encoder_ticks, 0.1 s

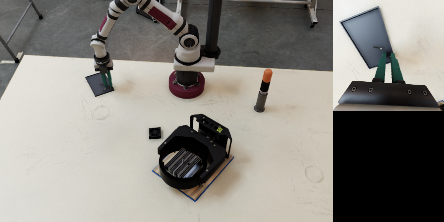R joints 85 42 108 -8 39 -105, 38 -370 21, 1 7 -100, -15 99 6, 12. Camera 1338 30 1267, -68 -6 -73, -9 100 0
3012,2528,3278,1954,2487,857,12

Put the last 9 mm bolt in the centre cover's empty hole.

3014,2509,3276,1952,2505,883,12
